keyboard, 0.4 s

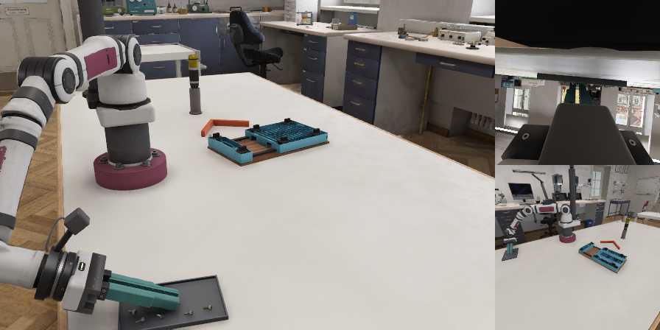R -113 410 501, 90 40 18, -20 0 98, 6. Camera 1186, 0 38 93, 100 0 0

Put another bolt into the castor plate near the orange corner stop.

> d15 r30 w8 k1 q2 j7 x2
